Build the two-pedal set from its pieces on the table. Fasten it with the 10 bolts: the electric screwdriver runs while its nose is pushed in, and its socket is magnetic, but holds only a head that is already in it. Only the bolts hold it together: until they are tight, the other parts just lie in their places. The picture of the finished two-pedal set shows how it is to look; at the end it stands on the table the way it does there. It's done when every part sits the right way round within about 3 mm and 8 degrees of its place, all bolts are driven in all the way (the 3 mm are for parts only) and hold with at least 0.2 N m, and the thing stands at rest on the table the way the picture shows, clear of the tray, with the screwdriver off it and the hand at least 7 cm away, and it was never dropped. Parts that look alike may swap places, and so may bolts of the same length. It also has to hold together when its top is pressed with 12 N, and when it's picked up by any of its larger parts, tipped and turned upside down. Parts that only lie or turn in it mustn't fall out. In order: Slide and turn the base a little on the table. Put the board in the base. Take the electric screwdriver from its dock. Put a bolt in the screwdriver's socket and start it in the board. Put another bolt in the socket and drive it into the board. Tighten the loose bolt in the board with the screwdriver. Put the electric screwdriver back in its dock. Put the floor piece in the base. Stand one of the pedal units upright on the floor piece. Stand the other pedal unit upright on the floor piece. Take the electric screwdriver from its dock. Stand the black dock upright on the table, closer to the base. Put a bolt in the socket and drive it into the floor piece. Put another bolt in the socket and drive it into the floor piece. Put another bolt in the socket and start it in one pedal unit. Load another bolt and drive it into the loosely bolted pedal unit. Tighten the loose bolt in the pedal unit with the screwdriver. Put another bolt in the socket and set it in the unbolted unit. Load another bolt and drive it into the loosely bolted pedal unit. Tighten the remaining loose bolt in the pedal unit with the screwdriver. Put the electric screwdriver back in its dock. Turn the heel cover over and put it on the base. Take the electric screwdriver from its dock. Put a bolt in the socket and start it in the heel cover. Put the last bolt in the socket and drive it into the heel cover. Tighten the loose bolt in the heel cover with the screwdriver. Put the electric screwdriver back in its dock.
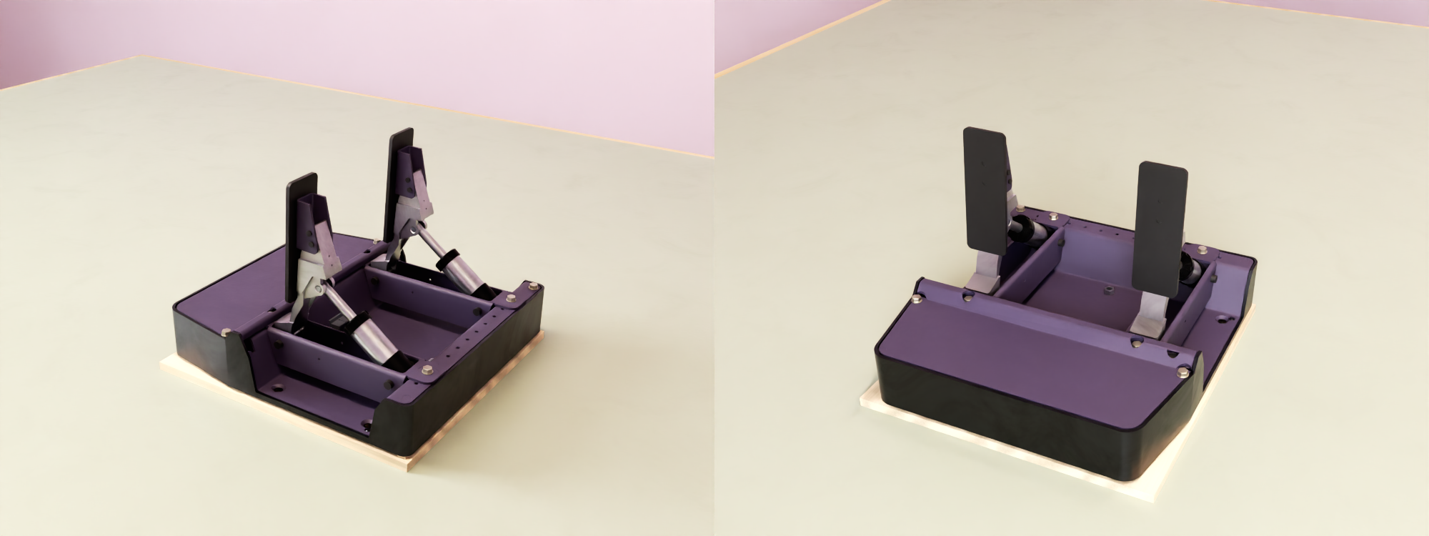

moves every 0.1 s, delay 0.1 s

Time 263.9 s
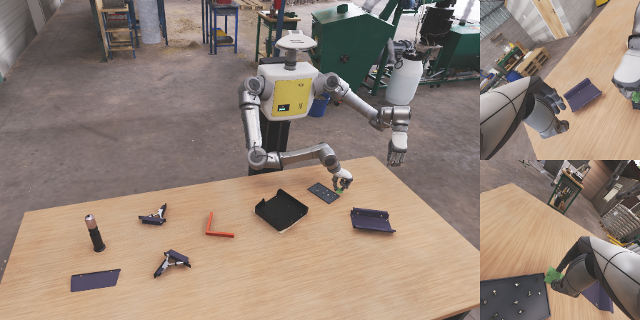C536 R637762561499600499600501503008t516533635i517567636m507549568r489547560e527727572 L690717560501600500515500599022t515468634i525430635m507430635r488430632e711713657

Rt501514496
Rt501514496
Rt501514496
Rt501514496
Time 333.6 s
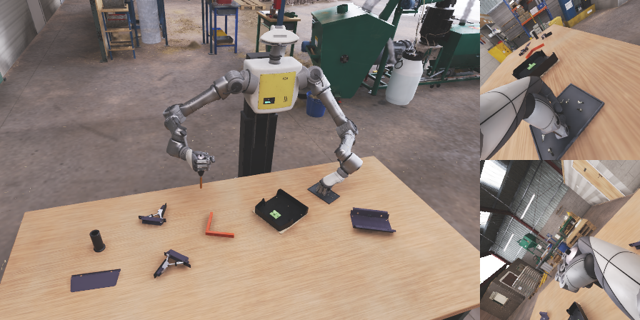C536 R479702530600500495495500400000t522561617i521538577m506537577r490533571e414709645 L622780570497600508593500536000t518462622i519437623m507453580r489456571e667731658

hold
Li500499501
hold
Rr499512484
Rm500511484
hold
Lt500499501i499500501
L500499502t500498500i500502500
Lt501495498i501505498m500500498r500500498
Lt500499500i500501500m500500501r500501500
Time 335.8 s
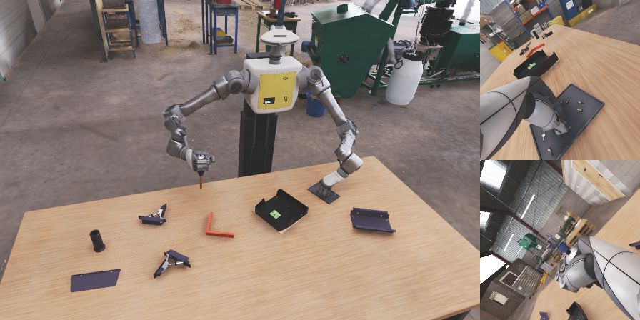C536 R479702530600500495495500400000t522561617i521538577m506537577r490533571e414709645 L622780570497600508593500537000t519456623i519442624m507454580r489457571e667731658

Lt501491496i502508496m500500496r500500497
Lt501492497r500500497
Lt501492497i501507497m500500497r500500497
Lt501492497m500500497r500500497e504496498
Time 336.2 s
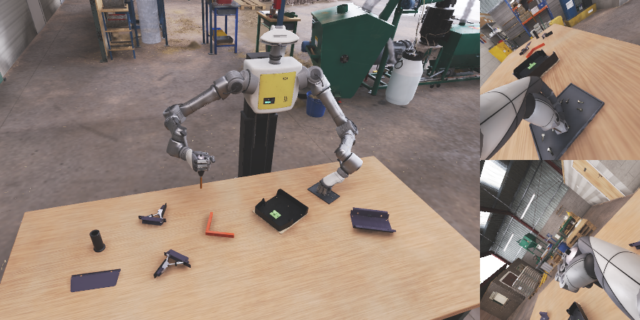C536 R479702530600500495495500400000t522561617i521538577m506537577r490533571e414709645 L622780570497600508593500537000t519455622i520443623m507453577r489456569e667732658

Lt501492497m500500497r500500497
Lt501492497m500500497r500499497
L500497501t501493497i501506497m500500497r500499497
L499494501t501493497m500500497r500499497
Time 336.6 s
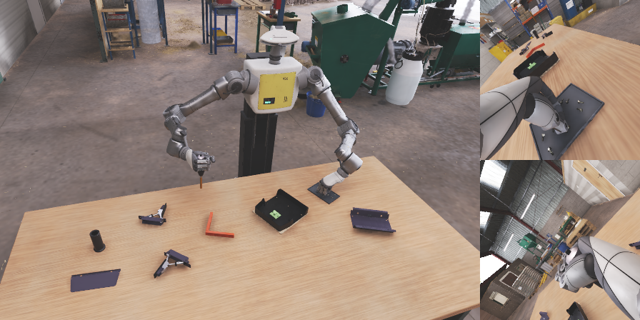C536 R479702530600500495495500400000t522561617i521538577m506537577r490533571e414709645 L622780571497600508593500537000t519455623i520444623m507453573r489456565e669731658

L500491501t501494498i501505498m500500497r500499497
L500489502m500499498r500499498
L501491502r500499499
Rr500512484 Lm500499499
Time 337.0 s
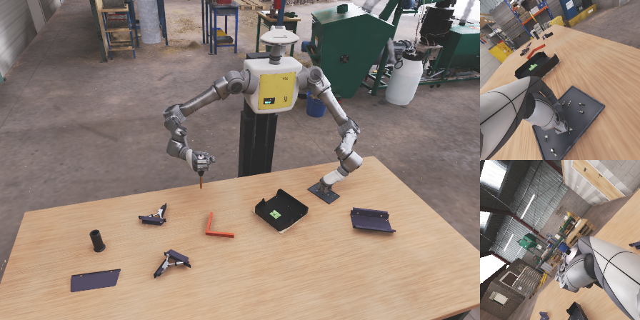C536 R479702530600500495495500400000t522561617i521538577m506537577r490533571e414709645 L622777571497600508593500537000t519455623i520443624m507453569r489455561e669730658

hold
hold
hold
L500499501
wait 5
L500498501499500500500
L500495500498501500500
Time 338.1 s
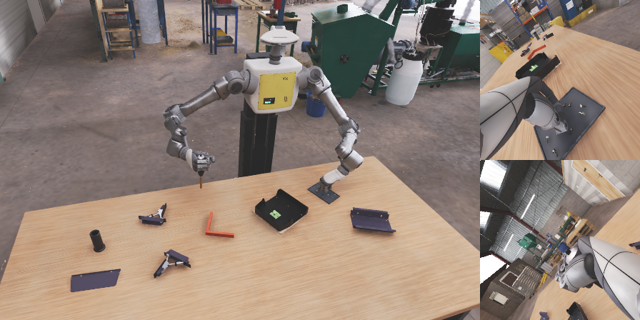C536 R479702530600500495495500400000t522561617i521538577m506537577r490533571e414709645 L622776571497600508593500537000t519455623i520443624m507452568r489454561e670729658

R505497502500499501500 L500491499496502500500
R511497504500498501500 L499488497492503501500
R522495505499496501500 L497487494488504501500
R533494505499494501500 L496488492485506501500
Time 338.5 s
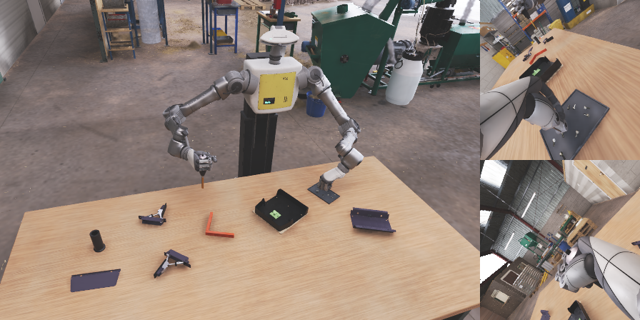C536 R484701531600500498498499400000t522561617i521538577m506537577r490533571e415709643 L621772568496600497594505532000t519455623i520443624m507452568r489454561e671730659

R544493506499491501500 L496489491484507502500
R551494507499490501500e510498475 L496490491483507502500
R555494507499489501500 L496490491482507501500
R556493508499489502500 L496490492482508501500
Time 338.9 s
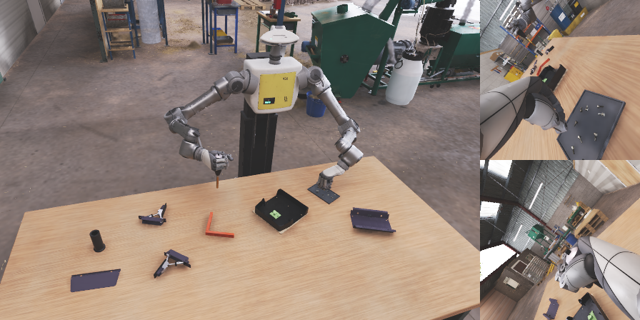C536 R504699533599500512512498401000t522561617i521538577m506537576r490533570e419709634 L619767563492596474597514520000t519455623i520443624m507452568r489454561e670731662

R556493508499490502500e516497468 L496491492482508502500
R555493508500490501500e518497468 L496491492482508502500
R554494508500489501500r500512485 L496491491483508501500
R554494508499489501500e524500467 L496491490483508501500t501495497
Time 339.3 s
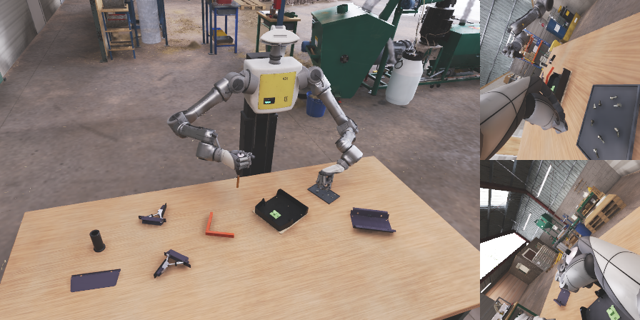C536 R527697535596500528528498404000t522561617i521538577m506537576r490533570e426710621 L616763558485586452598520504000t519454623i520443624m507452568r489454561e670733665

R554495508499490501500 L496491490483508501500
R555494507500490501500 L496491491482508501500
R556493507500490501500 L496491491482508501500
R555493508499490501500e537500467 L496492491483508501500
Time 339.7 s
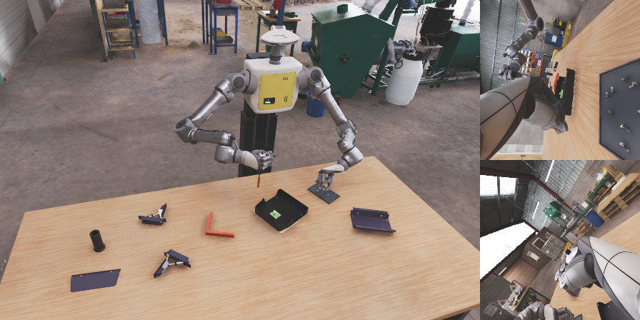C536 R547696537591500541541497409000t522561617i521538577m506537576r490533570e435711610 L614760554477573436597521489000t519455623i520444624m507452568r489454561e669734665

R554493509500490501500 L496491491483508500500
R554492510500490501500 L496491490483508500500
R554492510500490501500e544499472 L496492490483509500500
R555491510500490501500e547497473 L496492490483509500500
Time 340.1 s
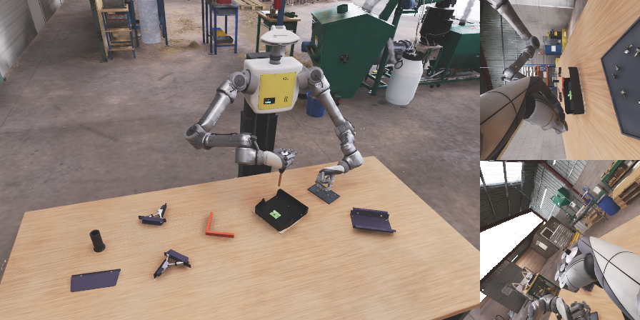C536 R572693541583499556556497417000t522561617i521538577m506537576r491533570e455712595 L612755548467553422594517471000t519455623i520444624m507452568r489454561e665736663

R556491509500490500500e551496475 L496492491483509500500
R556492509500490500500 L496492490483509500500
R556494509500490501500 L497492490484508500500
R556495508500490501500 L497492491486507500500
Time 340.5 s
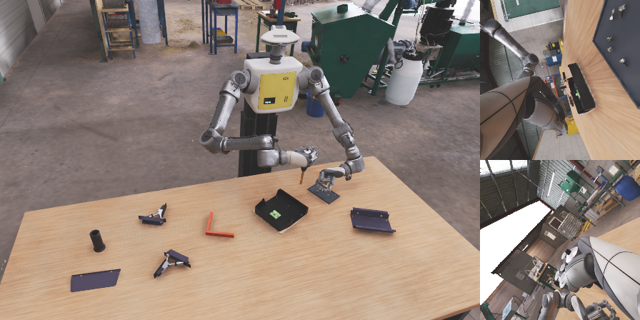C536 R592691543574498567567498426000t522561617i521538577m506537576r491533570e471712587 L610752544457535417590510457000t519455623i520444624m507452568r489454561e662737660

R553495507500490500500r499512485e559492487 L498494494490505499500
R546495507500492500500 L497496496493504499500
R534495506500494500500
R522496504500496501500 L499498500498501500500
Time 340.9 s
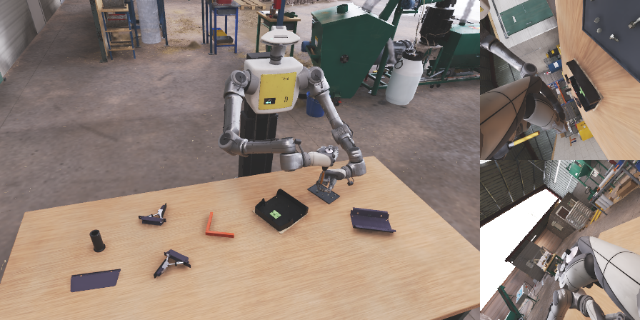C536 R613689545564496577577498436000t522561617i521538577m506537576r490533570e494709581 L609750541451523416587503450000t519455623i520444624m507452568r489454561e659737656

R511497503
hold
hold
hold
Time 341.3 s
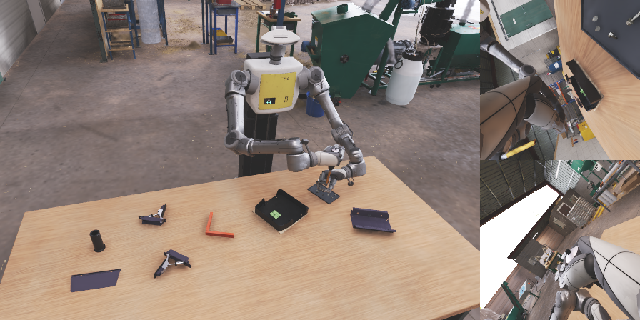C536 R618689545562496578578498438000t522561617i521538577m506537576r490533570e501708580 L609750541451523416586503450000t519455623i520444624m507452568r489454561e659736656

R499499501499500500500
hold
hold
hold
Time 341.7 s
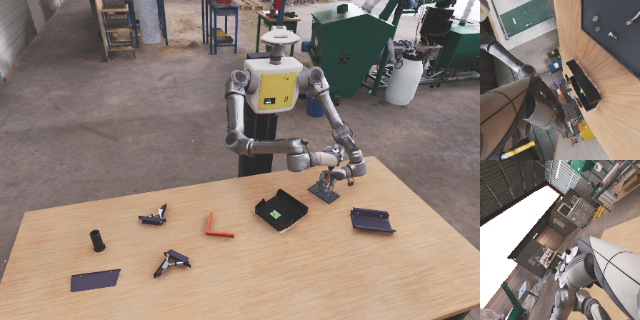C536 R618689545562496579579498438000t522561617i521538577m506537576r490533570e502708580 L609750541451523416586503450000t519455623i520444624m507452568r489454561e659736656

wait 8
R499498502499500500500
hold
Lt502494498
R499498501
hold
Lt502494497
Lt502494497
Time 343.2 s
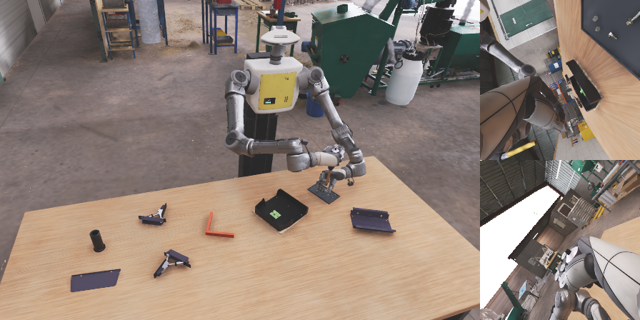C536 R618689545562496579579498438000t522561617i521538577m506537576r490533570e502708580 L609750541451523416586503450000t519455623i520444624m507452568r489454561e659736656

Rr500513486 Lt502494497
Lt502494497
Lt502494497
Lt502494497
Lt502494497
Lt502494497
Lt502494497
Lt502494497
Lt502494497
Rr499512486 Lt502494497
Lt502494497
Lt502494497
Lt502494497
Lt502494497
Lt502494497
Lt502494497
Lt502494497
Lt502494497
Lt502494497
R499500503 Lt502494497
R498503506499499500500i501511483 Lt502494497
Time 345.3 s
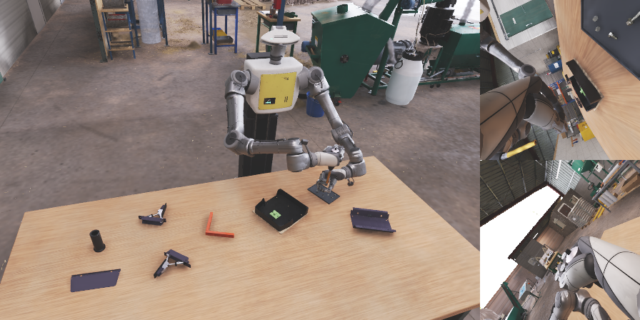C536 R618689545562496579579498438000t522561617i521538577m506537576r490533570e502708580 L609750541451523416586503450000t519455623i520444624m507452568r489454561e659736656

R497508510499497500500 L499498502t502494497
R497512514499496500500e502505503 L499498502501500500500t502494497
R497516517499496500500 Lt502494497
R497519518499495500500 L499499501t502494497
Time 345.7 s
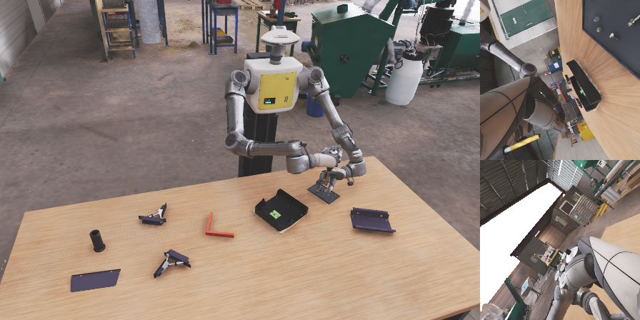C536 R617694550558496581581497442000t522561617i521538577m506537576r490533570e501711582 L609750541451524416586503450000t519455623i520444624m507452568r489454561e659736656

R498519515499496501500 Lt502494497
R498515509499497501500 Lt503494498
R498510506 Lt503494498
R499505503 Lt503494497
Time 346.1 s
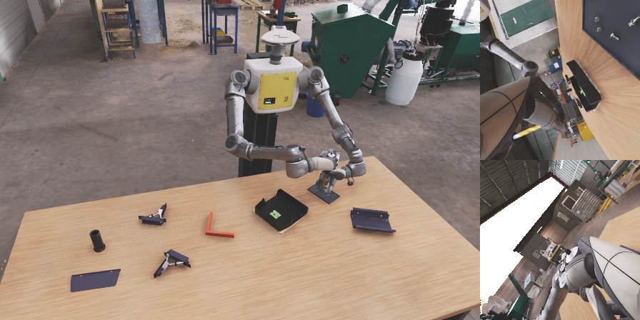C536 R616702555554497584584497445000t522561617i521538577m506537576r490533570e501715584 L608750541451524416586503450000t519455623i520444624m507452568r489454561e659736656

R499501502 Lt503494497
R499499501 Lt503494497
Lt503494497
Lt503494497
Lt503494497
Lt503494497
Lt503494497
Lt503494497
Lt503494497
Lt503494497
Lt503494497
Lt503494497
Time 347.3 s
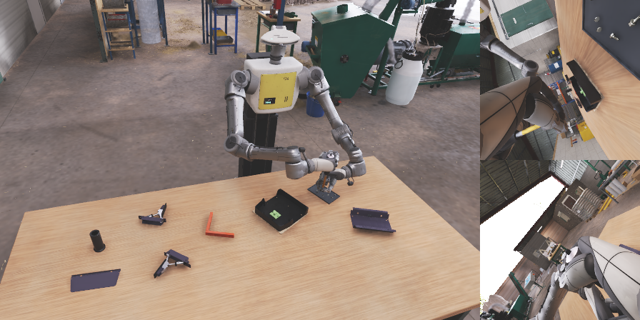C536 R616702555554497584584497446000t522561617i521538577m506537576r490533570e501715584 L608750541451524416586503450000t519455623i520444624m507452568r489454561e659736656

Lt503494497
Lt503494497
Lt503494497
Lt503494497
Lt503494497
Lt503494497
Lt503494497
Lt503494497
Rm500511485 Lt503494497
Lt503494497
Lt503494497
Lt503494497
L499497501t503494497
L499495501t503494497
L500492500t503494497
L500491500t503494497
L499492501t503494498
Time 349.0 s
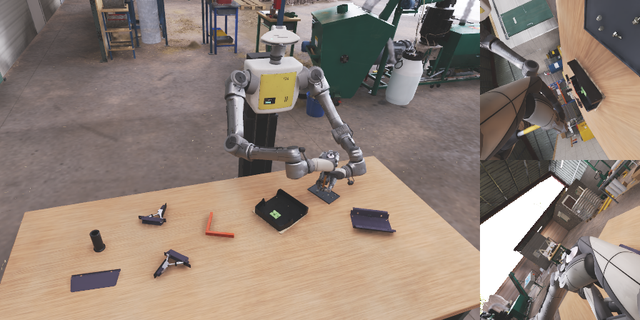C536 R616702555554497584584497446000t522561617i521538577m506537576r490533570e501715584 L609748541451524416587503450000t519455623i520444624m507452568r489454561e659736656

Lt503494498
L499498501t503494497
Lt503494497
Lt503494497
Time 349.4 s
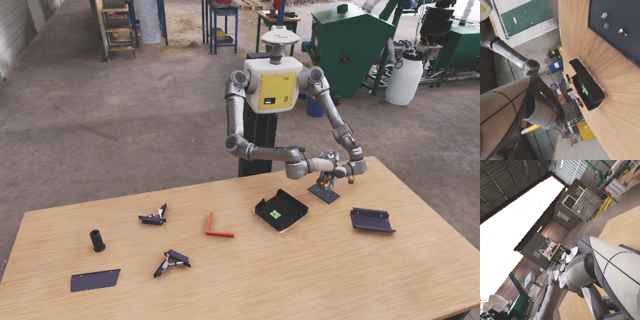C536 R616702555554497584584497446000t522561617i521538577m506537576r490533570e501715584 L608747541451524416587503450000t519455623i520444624m507452568r489454561e660736656

Lt503494497
Lt503494497
Rm501511485 Lt503494497
Lt503494497
Lt503494497
Rm500511485 L500499500t503494497
Lt503494497
Lt503494497
Lt503494497
Lt503494497
Lt503494497
Lt503494497
Lt503494497
Lt503494497
L499498501t503494497
Lt503494497
Ri500511482 L499498501t503494497
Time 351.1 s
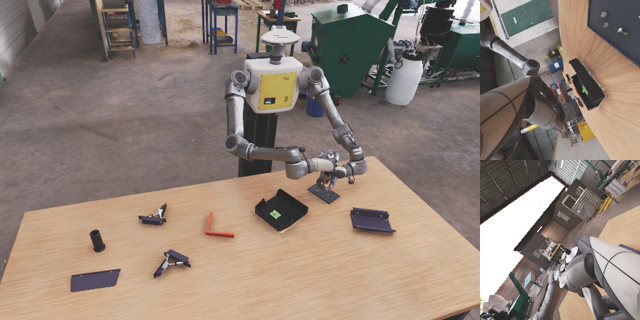C536 R616702555554497584584497446000t522561617i521538577m506537576r490533570e501715584 L608746540451524416586503450000t519455623i520444624m507452568r489454561e660735655

L499497501t503494497
L499497501500497499500t503494497
L498498501500491499500t503494497
L498498502500492500500t503494497
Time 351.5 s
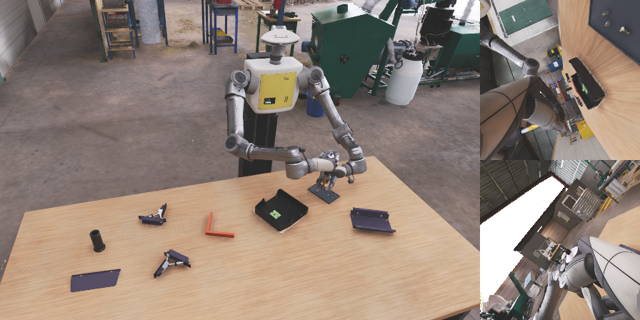C536 R616702555554497584584497446000t522561617i521538577m506537576r490533570e501715584 L609746540454524415588503453000t519455623i520444624m507452568r489454561e660736656

L500498502499502500500t503494498
R499499501 L501498500499512500500t503494498
R499500500500500500500m500511485 L501499499500516500500t503494497
L500498499500511500500t503494497
